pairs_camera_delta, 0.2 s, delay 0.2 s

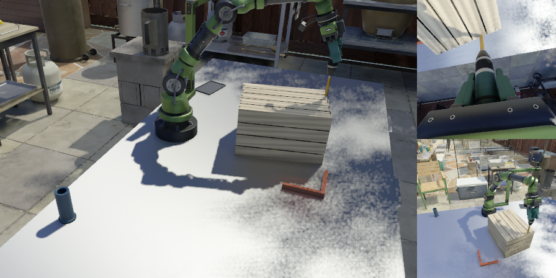R 444 -285 1282, 37 86 36, 33 -49 81, 39. Camera 745, 3 -86 -51

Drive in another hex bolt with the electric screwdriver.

position x=+0 y=+6 z=+4 rotation rx=+0.0 ry=-0.1 rz=+0.3 grip=-39
